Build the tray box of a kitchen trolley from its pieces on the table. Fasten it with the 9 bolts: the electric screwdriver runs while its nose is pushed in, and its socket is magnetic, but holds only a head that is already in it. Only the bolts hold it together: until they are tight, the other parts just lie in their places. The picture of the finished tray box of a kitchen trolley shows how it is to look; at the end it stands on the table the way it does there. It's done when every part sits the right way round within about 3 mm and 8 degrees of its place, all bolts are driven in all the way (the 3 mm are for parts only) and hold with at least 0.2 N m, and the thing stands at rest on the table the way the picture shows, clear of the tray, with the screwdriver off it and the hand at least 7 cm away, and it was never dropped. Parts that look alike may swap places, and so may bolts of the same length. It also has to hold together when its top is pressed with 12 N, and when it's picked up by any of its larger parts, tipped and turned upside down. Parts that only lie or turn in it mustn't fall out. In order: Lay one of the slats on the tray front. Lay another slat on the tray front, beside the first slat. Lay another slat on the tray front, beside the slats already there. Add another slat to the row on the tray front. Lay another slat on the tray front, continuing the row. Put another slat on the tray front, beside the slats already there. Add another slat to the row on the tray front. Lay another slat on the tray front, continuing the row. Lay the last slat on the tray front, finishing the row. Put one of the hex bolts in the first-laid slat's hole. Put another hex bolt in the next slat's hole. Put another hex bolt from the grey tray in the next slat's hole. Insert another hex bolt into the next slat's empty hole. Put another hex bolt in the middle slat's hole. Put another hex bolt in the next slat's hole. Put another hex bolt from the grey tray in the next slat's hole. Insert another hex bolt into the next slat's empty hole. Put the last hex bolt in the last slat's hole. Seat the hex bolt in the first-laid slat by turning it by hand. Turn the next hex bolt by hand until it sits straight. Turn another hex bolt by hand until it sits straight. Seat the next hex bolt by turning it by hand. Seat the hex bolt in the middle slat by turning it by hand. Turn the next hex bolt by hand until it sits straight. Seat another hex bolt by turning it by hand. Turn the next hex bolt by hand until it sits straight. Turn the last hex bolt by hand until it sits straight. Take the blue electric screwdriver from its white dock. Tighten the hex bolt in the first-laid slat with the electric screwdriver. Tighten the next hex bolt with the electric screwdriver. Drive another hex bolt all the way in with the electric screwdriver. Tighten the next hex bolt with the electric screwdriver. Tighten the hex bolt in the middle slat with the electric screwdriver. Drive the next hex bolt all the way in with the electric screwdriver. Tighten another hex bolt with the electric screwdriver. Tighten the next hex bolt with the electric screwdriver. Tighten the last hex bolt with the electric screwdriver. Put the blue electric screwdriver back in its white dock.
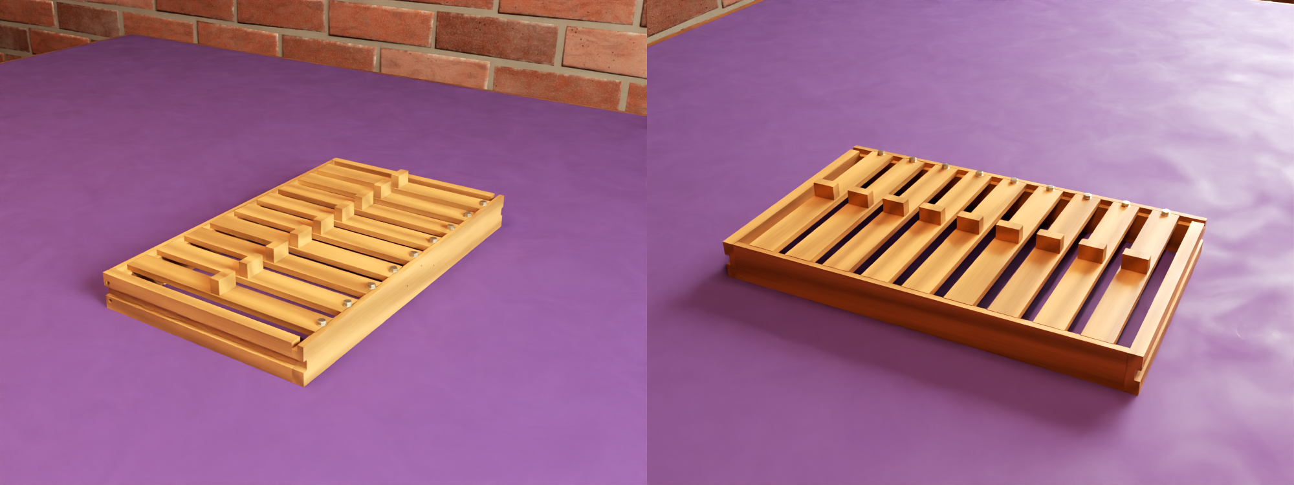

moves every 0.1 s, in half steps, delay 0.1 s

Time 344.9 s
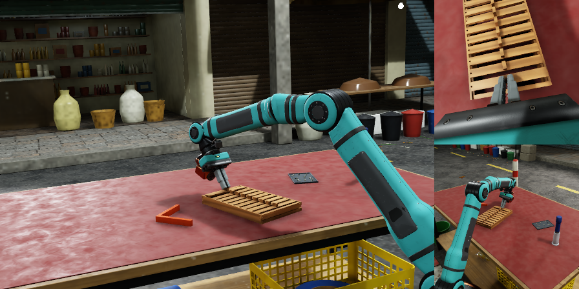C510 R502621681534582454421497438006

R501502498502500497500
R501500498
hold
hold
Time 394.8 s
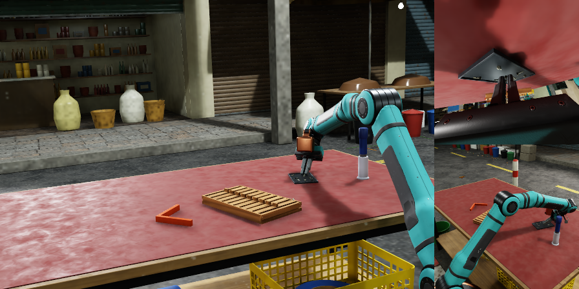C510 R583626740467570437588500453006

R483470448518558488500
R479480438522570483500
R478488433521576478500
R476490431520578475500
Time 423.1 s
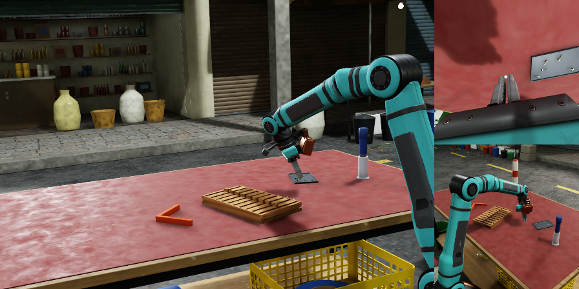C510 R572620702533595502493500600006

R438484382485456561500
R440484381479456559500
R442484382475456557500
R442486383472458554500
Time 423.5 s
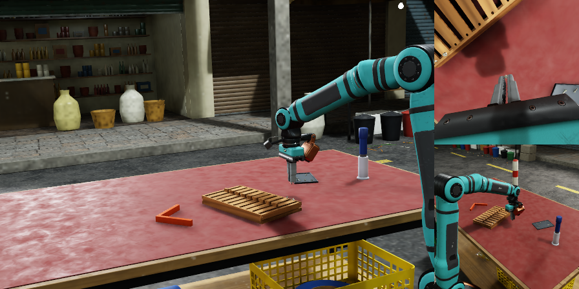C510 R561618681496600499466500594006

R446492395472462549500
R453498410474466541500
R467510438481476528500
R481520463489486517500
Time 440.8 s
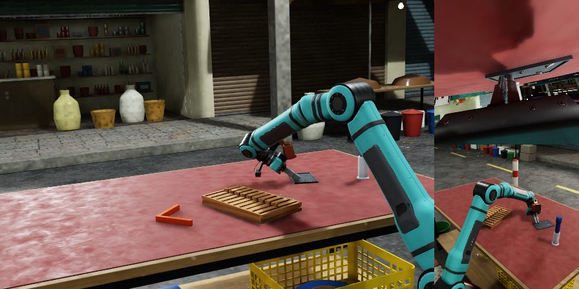C510 R576628730579562496504500600006

R478462449501486530500
R464466419499476548500
R454474398496470560500
R446482388494466568500
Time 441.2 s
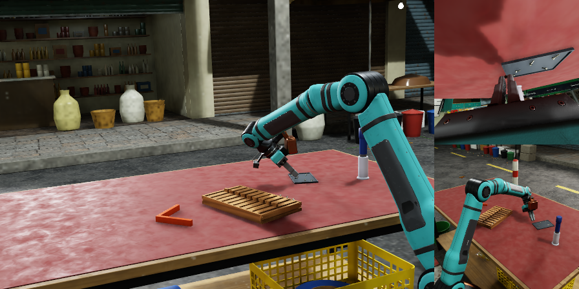C510 R572622720565576504494500600006

R446484385490464571500
R444486385484464570500
R444484383480464569500
R442486382475466570500
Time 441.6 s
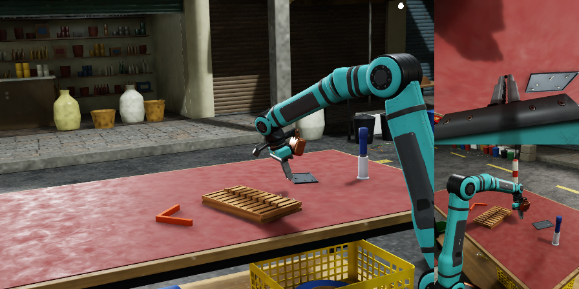C510 R562619699527596508472500596006

R444484381473466569500
R444486382469466565500
R446486386466466562500
R451492399467468555500
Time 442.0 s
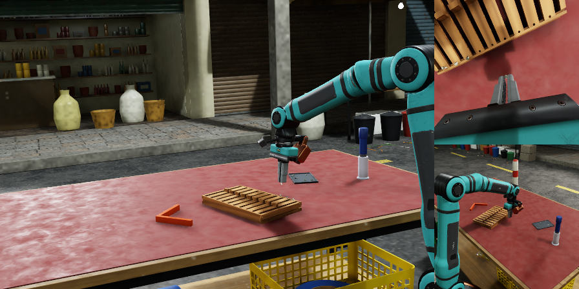C510 R552617678486599493452500588006

R457500415470474547500
R471512441478482531500
R484522467486490517500
R495520486
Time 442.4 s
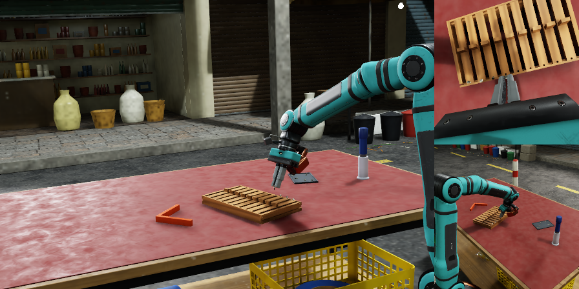C510 R545618664465590474440500580006

hold
hold
hold
hold
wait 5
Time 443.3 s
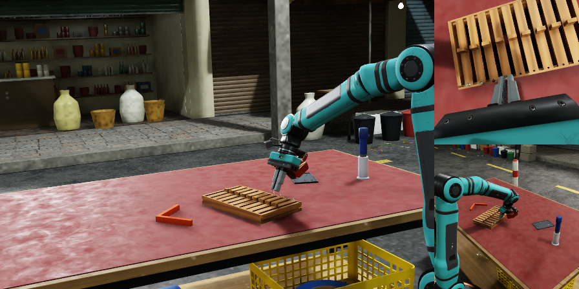C510 R544620664463589472439500579006

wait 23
R500500500
R500504500
R502506501
R503506500
R501504498
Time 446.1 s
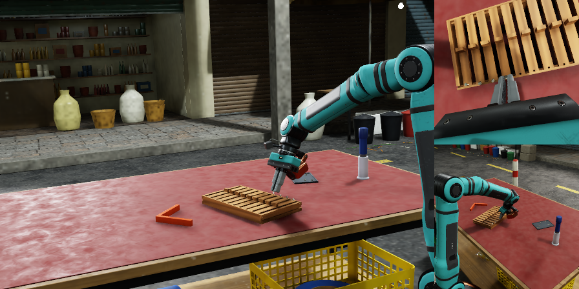C510 R544621664463589472439500579006

R501504498
R501504498
R501506498
R500498500
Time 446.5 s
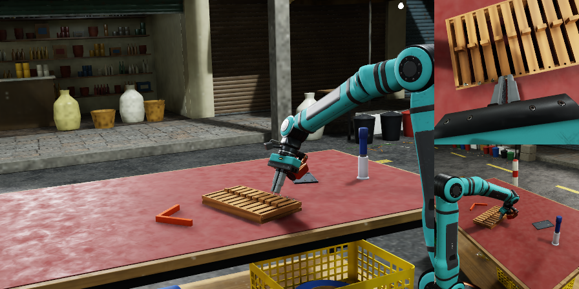C510 R544622664463589472439500579006

hold
hold
hold
hold
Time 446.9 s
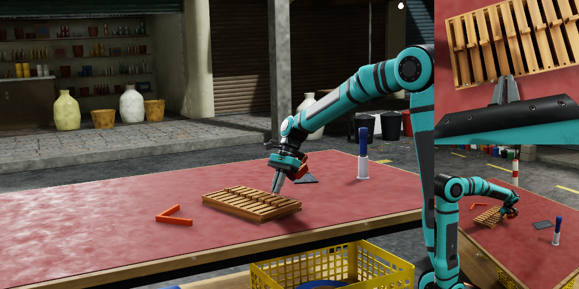C510 R544622664463589472439500579006

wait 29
R501496498
R500494497
R500496497
hold
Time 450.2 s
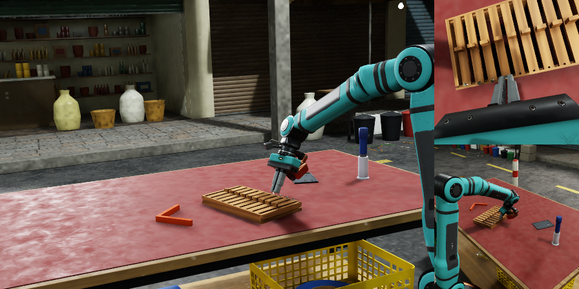C510 R544622664463589472439500579006

R501502498
R501504498
R501504498
R501504498
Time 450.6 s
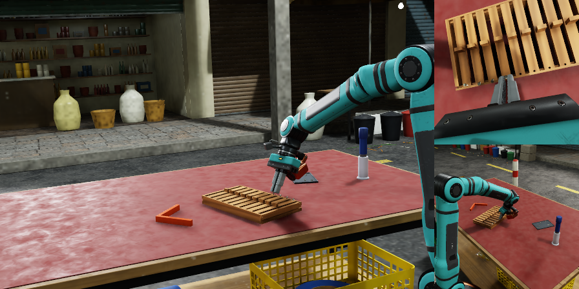C510 R544622664463589472439500579006

hold
hold
hold
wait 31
R501498498500500500507
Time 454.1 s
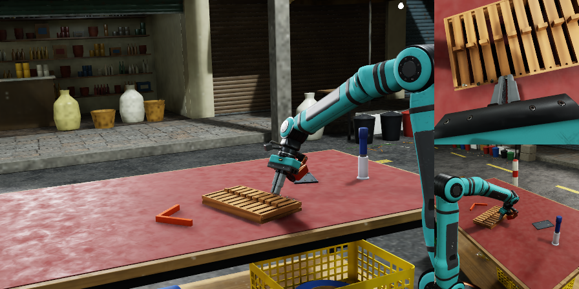C510 R544623664463589472439500579006

hold
hold
hold
R501496498
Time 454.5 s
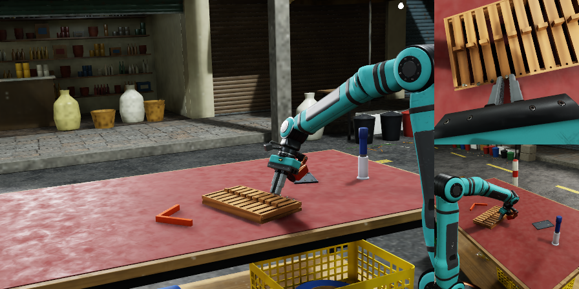C510 R544623664463589472439500579013

R503484502501498498500
R508472509505496496500
R521470529513490487500
R533476552521482476500
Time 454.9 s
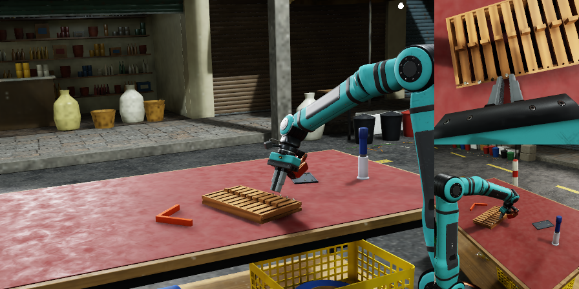C510 R545620665465590473438500578013

R548488580533474465500
R557496599542468457500
R564502610551464455500
R565504615555462456500
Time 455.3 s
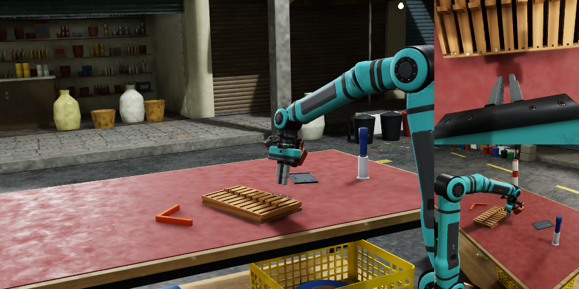C510 R553618679488599488426499567013

R567504613557462459500
R566504615561462462500
R567504616563462465500
R567504616565460469500
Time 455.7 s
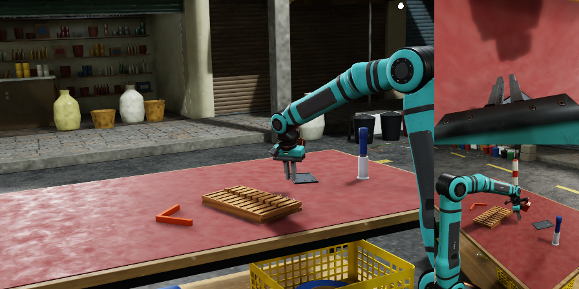C510 R565620700512597523412499548013

R565504613565462474500
R563504608565462479500
R555508595560466483500
R544512579550470487500
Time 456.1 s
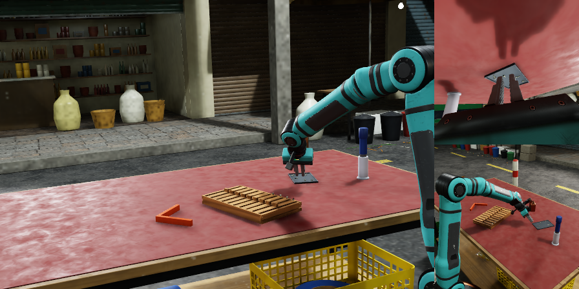C510 R577621720516578561403500526013

R529520553537478493500
R516526529522486498500
R508524511
R502514502504498499500
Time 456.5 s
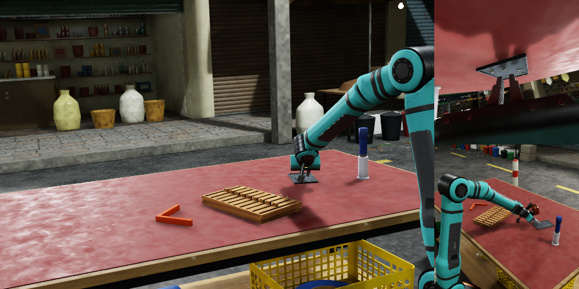C510 R582625730510563577401500514013

hold
hold
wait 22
R502500498
R502504498
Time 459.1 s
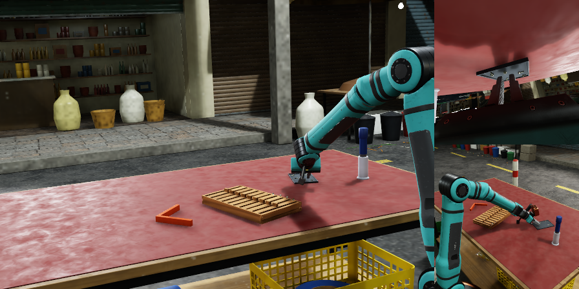C510 R582626730510562578401500513013

R502508498
R500508498
R500506498
R500504498
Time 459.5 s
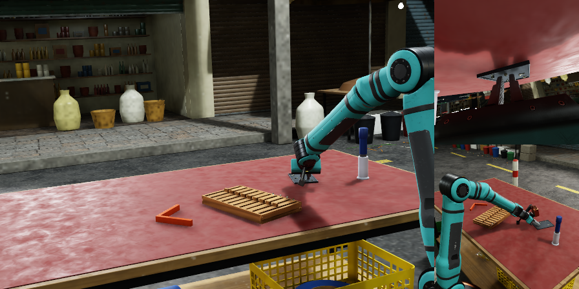C510 R582628730510562578401500513013

R502504498
R502504498
hold
R500498500
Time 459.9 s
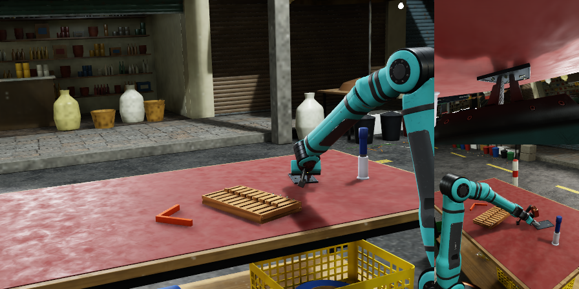C510 R582629730510562578401500513013

hold
hold
hold
hold
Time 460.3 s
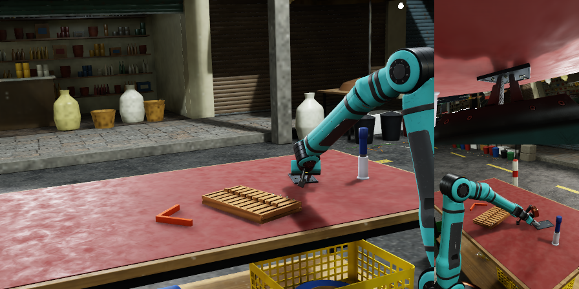C510 R582629730510562578401500513013

hold
hold
hold
R502498498500500500493
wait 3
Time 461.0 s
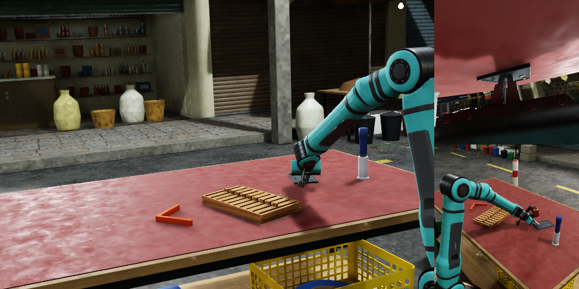C510 R582629730510562578401500513006

hold
R500498498500500500497
R500498498500500500504
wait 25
R500486498
R499472494498502500500
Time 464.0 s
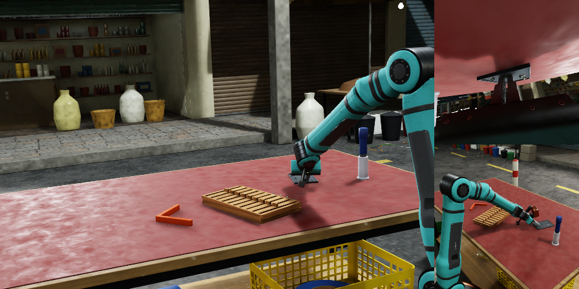C510 R582629730510562578401500513006

R489462481488508502500
R475462461476516505500
R459470441461522508500
R446480422449528513500
